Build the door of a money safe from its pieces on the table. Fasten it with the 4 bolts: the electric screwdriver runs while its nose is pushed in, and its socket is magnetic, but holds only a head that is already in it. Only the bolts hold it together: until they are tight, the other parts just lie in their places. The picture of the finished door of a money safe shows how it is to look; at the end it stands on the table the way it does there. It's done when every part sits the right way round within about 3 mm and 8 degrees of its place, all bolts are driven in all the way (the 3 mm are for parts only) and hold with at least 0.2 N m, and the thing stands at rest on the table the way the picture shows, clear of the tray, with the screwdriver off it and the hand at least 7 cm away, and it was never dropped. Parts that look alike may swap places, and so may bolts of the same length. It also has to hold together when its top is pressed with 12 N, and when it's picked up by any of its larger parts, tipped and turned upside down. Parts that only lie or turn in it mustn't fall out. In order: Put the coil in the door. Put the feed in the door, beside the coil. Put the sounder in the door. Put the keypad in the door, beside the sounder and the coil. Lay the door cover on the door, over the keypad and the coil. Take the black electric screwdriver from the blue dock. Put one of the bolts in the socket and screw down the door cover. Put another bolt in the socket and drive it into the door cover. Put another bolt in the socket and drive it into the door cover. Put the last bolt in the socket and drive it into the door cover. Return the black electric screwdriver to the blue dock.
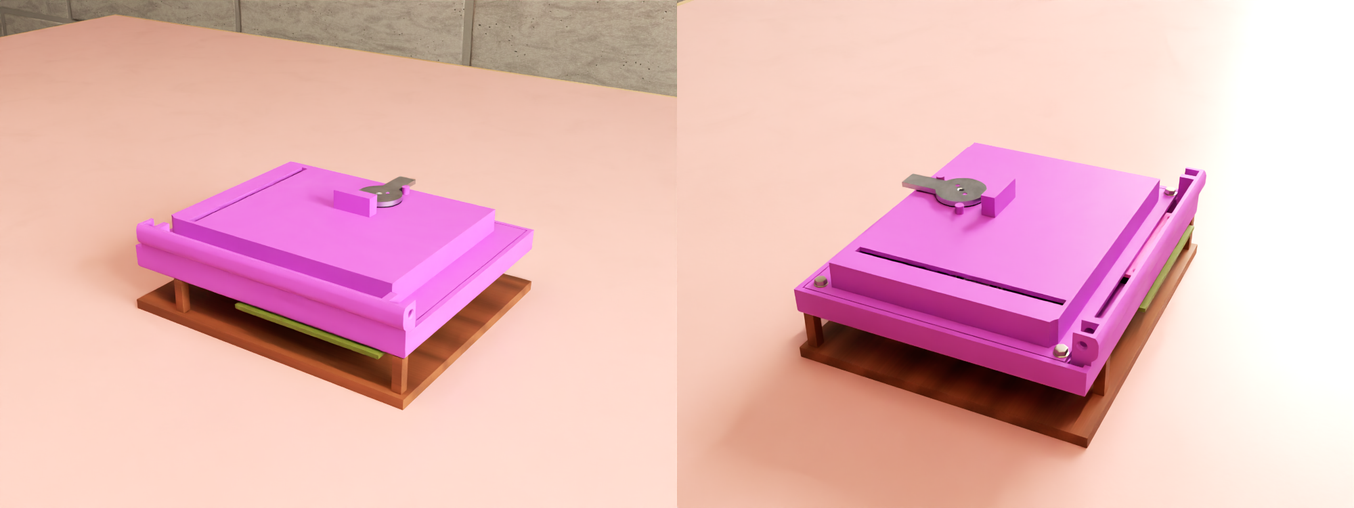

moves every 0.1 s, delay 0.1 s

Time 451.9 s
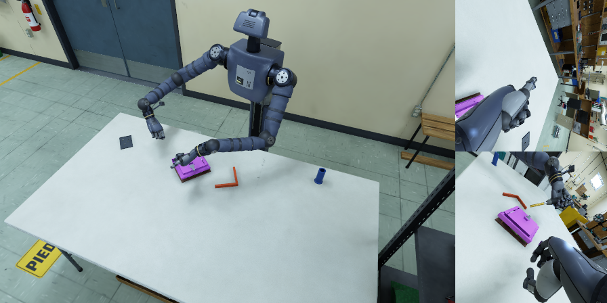C546 R397793571504600493553492416004t517533606i518561608m506543574r490540566l479539559e421745659 L423762505407490536530424558000t565404580i522468567m505471564r488470566l472460573e550762528

R494499518500503499500 L485499515500503499500 B500500455
R495499517500503500500 L488499513500503499500 B500500449
R496500516500503500500 L489499514501503500500 B500500443
R497500516500503500500 L490499514501503500500 B500500438
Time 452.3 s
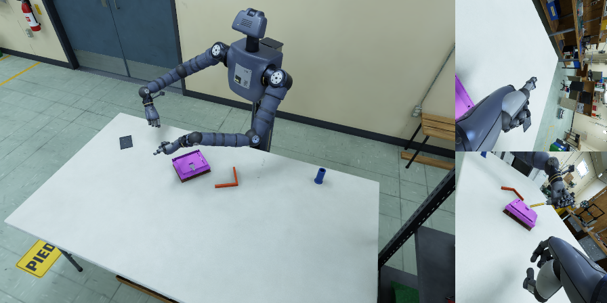C546 R390793597503600493539492408004t517533606i518561608m506543574r490540566l479539559e426744677 L403762528415490551540424552000t565404580i522468567m505471564r488470566l472460573e535761530

R498499515500503500500 L491499514500503499500 B500500433
R499500514500502500500 L493499512499502499500 B500500428
R500500512500502500500 L495499512500502499500 B500500424
R501499511500502500500 L496499511500502499500 B500500422
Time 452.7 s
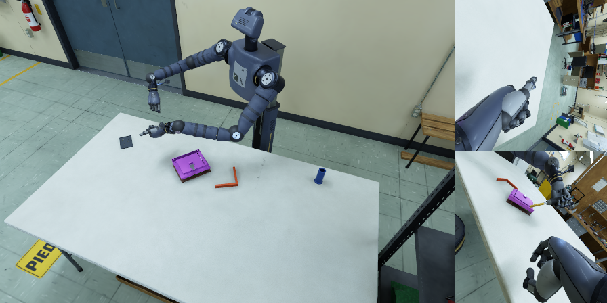C546 R387793642501600492511492401004t517533606i518561608m506543574r490540566l479539559e446742712 L381762571433490573553424538000t565404580i522468567m505471564r488470566l472460573e506760539

R502499509 L498499509 B500500420
R502500507500501500500 L499498507500501500500 B500500418
R502500505 L500499506 B500500417
R502499503500501501500 L500499504 B500500417
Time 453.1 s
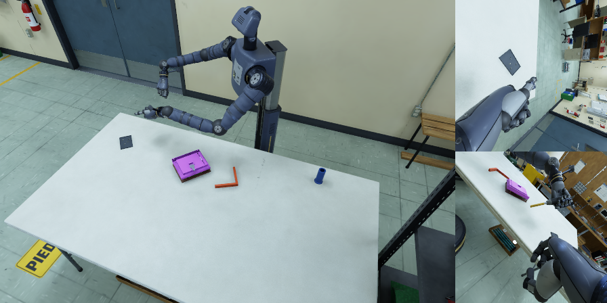C546 R395793678500600492488492401004t517533606i518561608m506543574r490540566l479539559e465742731 L373762611452490587560424525000t565404580i522468567m505471564r488470566l472460573e490759550

B500500417
B500500419
R500500498 L500499497 B500500422
R498500495500499500500 L500499494 B500500425
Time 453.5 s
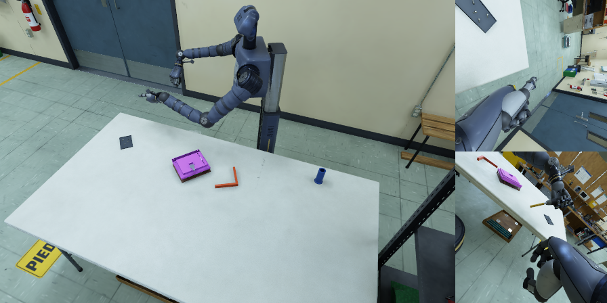C546 R415793718496600492461492408004t517533606i518561608m506543574r490540566l479539559e501742751 L375762660477490597565424507000t565404580i522468567m505471564r488470566l472460573e469759571

R496499493 L499499491500499499500 B500500428
R495499493500498500500 L499499490 B500500433
R494499492500498500500 L498499489499498500500 B500500438
R493500491500498500500 L496499487499497500500 B500500444
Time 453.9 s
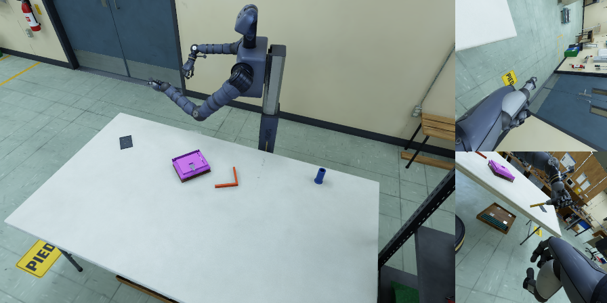C546 R434793740495600493445491417004t517533606i518561608m506543574r490540566l479539559e525743756 L384762690496490599565424495000t565404580i522468567m505471564r488470566l472460573e459760585

R491500490500498500500 L495499486 B500500450
R489499489500497500500 L495500484500498500500e499501488 B500500457
R488499488500497500500 L494500483500497500500 B500500464
R487499488500497500500 L493499482500497500500 B500500471
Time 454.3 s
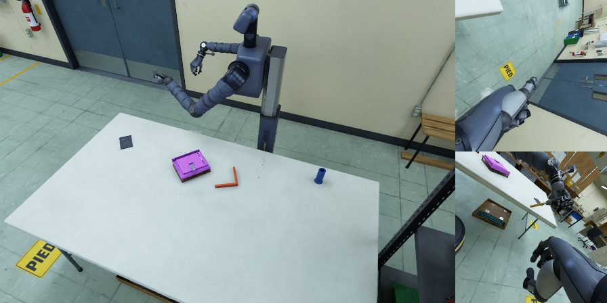C546 R445793750495600493438491422004t517533606i518561608m506543574r490540566l479539559e535744756 L390762704505490599564424489000t565404580i522468567m505471564r488470566l472460573e455761592

R487500488500497500500 L492498482500497500500 B500500478
R487500488501497500500 L492500482499497499500 B500500486
R486499487501497500500 L491500481499496499500
R485499487500496500500 L491499481500496500500 B506500500
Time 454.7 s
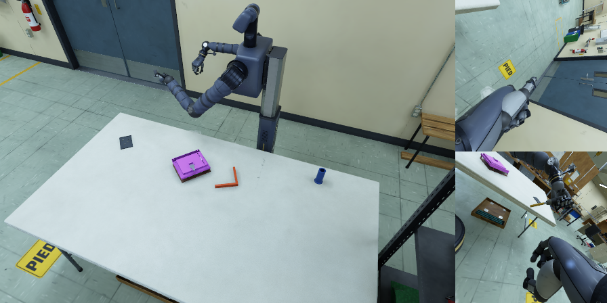C546 R445793750495600493437491423004t517533606i518561608m506543574r490540566l479539559e536746754 L390762705505491599564424490000t565404580i522468567m505471564r488470566l472460573e453762592

R488500489500497500500 L493499484e499501487 B516500501
R491501495 L494501491499499499500 B528500500
B539500500
R497502501 L497502501 B548500500
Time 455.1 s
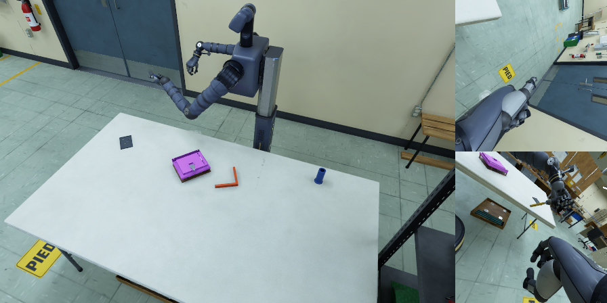C546 R434792750495600494439492421004t517533606i518561608m506543574r490540566l479539559e526746755 L381762703502490599564424491000t565404580i522468567m505471564r488470566l472460573e447763591

L498501501500500500500 B556500499
R500500500 L500500500 B561500499
B564500499
B564500499
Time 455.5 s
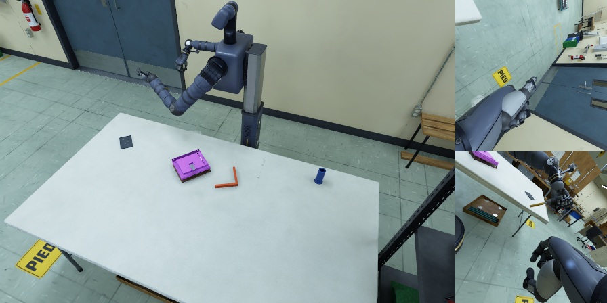C546 R407793761495600493439492421004t517533606i518561608m506543574r490540566l479539559e498746767 L354762714502490599564424491000t565404580i522468567m505471564r488470566l472460573e419763602

B563500499
B558500499
R501498499500499500500 L501498499 B551500500
B543500500
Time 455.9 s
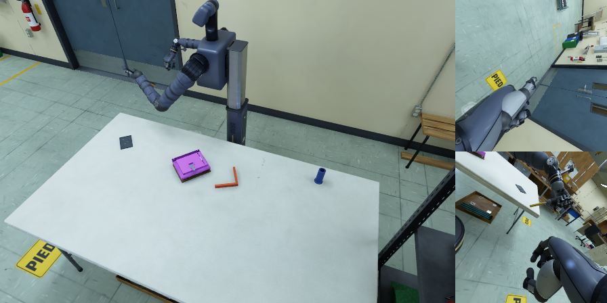C546 R384793771495600493439492421004t517533606i518561608m506543574r490540566l479539559e474746777 L330763725503490599564424491000t565404580i522468567m505471564r488470566l472460573e395763612

R502498498 B533500500
B521500500
B509500500
R502498498 L503497497 B502500503
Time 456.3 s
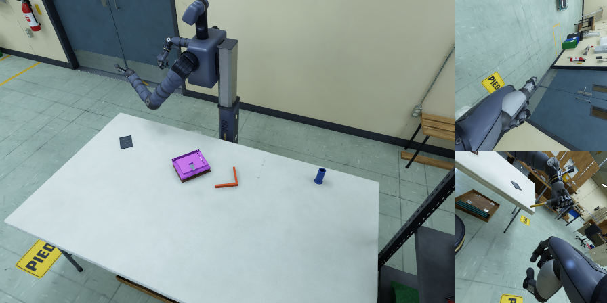C546 R374793775495600493440492421004t517533606i518561608m506543574r490540566l479539559e465746781 L321763729503490599564424491000t565404580i522468567m505471564r488470566l472460573e386763616

R499498495 L501497493499499500500 B499500510
R492499491500498500500 L496499488499497500500 B499500519
R487500488500497500500e486498496 L491501482500497499500 B500500527
R485500486500496500500 L491500479500497499500 B500500535
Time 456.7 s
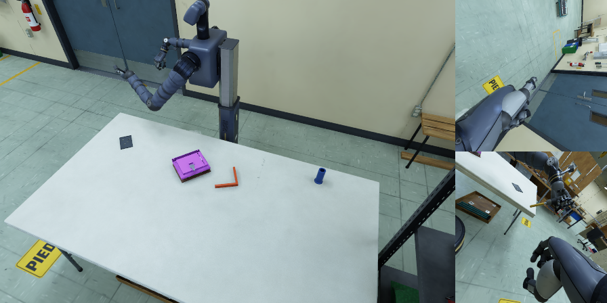C546 R368793768495600492444491417004t517533606i518561608m506543574r490540566l479539559e460746779 L318762719496491599565424495000t565404580i522468567m505471564r488470566l472460573e387763612

R486499485500496500500 L493499479500496500500 B500500542
R489499485501497500500 L496499481499497500500 B500500548
R491499487501497500500 L497498482499497500500 B500500554
R491500487500497500500 L497499483500497500500 B500500560
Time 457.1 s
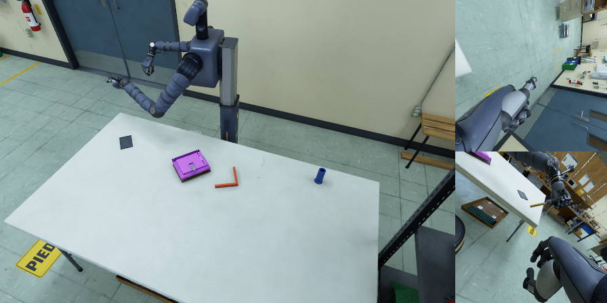C546 R347793743497600492463492407004t517533606i518561608m506543574r490540566l479539559e432746770 L307762684476491597565424509000t565404580i522468567m505471564r488470566l472460573e398764592

R492499486 L498500484500497500500 B500500565
R494499487500498500500 L499499484 B500500570
R495499488500497501500 L501499485500498499500 B500500574
R496499489 L502499487500498500500 B500500577
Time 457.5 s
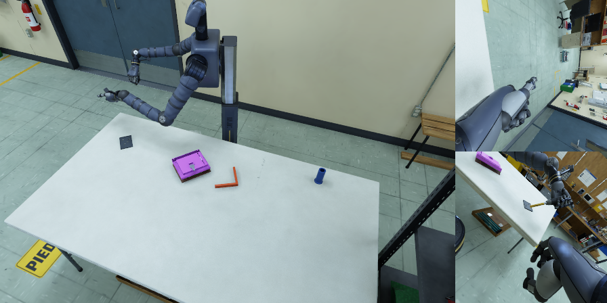C546 R331793712499600491483491402004t517533606i518561608m506543574r490540566l479539559e412746758 L305762646456490589561424522000t565404580i522468567m505471564r488470566l472460573e410765578

R498500491500498500500 L502499490500498500500 B500500579
R499500494 L502499493 B500500581
R500499494 L502499494500499499500 B500500583
R500499496 L503499496 B500500583
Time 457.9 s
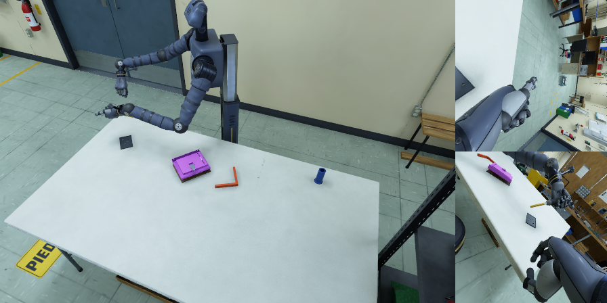C546 R320793666502600491513491401004t517533606i518561608m506543574r490540566l479539559e382746730 L315762595431490572552424539000t565404580i522468567m505471564r488470566l472460573e439765559

R500499497500499501500 L502499498499499500500 B500500582
R500499500 B500500581
R501499503500500500500 L499499502500500499500 B500500579
R500500505500501500500 L498499504 B500500576
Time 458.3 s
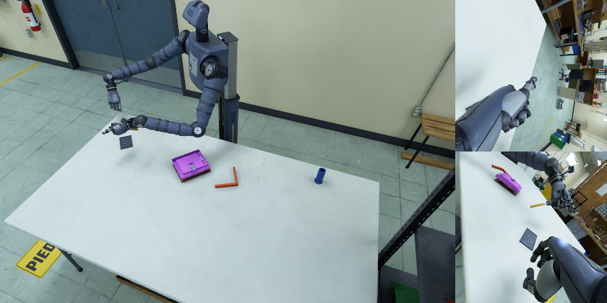C546 R322793626503600492538491408004t517533606i518561608m506543574r490540566l479539559e367746704 L335762557415490552540424551000t565404580i522468567m505471564r488470566l472460573e464766553

R499500506500502500500 L497498506500501500500 B500500572
R499499508 L495499508500502500500 B500500568
R498499510500501500500 L493499509500502499500e494498498 B500500563
R497500511500502500500 L492499509500502499500 B500500558
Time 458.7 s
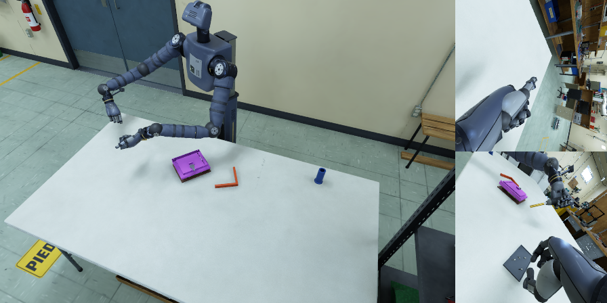C546 R330793601505600493553491416004t517533606i518561608m506543574r490540566l479539559e360746687 L354762534408490538532424557000t565404580i522468567m505471564r488470566l472460573e480765552

R495500512500503500500 L491499509500502499500 B500500552
R494500514500503500500 L489499511500502499500 B500500545
R493500515500503500500 L487499512500503499500 B500500538
R493500516500503500500 L485499512500503500500 B500500530
